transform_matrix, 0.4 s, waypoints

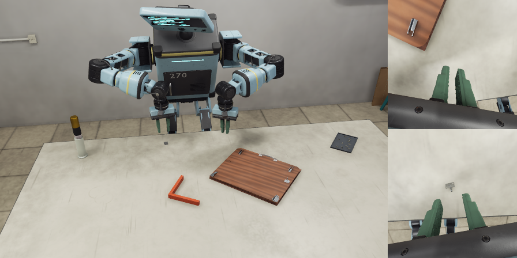R 470 -145 87, 0 0 -100, 18 -98 0, 34. L 534 146 97, -1 1 -100, -41 -91 0, 12. Base. Camera 1973 -93 995, -85 5 -52, 8 100 -3
right matrix: 0.985 0.175 0.000 0.470 0.175 -0.985 0.003 -0.145 0.001 -0.002 -1.000 0.087; gripper: 0.034
left matrix: 0.911 -0.412 -0.008 0.534 -0.412 -0.911 0.008 0.146 -0.011 -0.004 -1.000 0.097; gripper: 0.012
base: 0.000 0.000 0.000

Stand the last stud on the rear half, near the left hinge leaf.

right matrix: 0.985 0.175 0.000 0.480 0.175 -0.985 0.003 -0.138 0.001 -0.002 -1.000 0.018
